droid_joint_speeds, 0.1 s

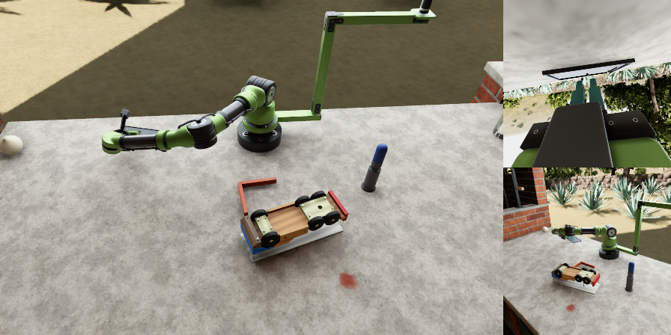R joints 33 84 -72 78 -4 83 -107, -8 -469 799, -83 7 -55, -9 -100 0, 12. Camera 1060 -114 1685, -70 6 -71, 7 100 1

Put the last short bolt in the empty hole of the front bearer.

[0.26, 0.11, 0.02, -0.15, -0.13, 0.16, 0.03, 0.87]
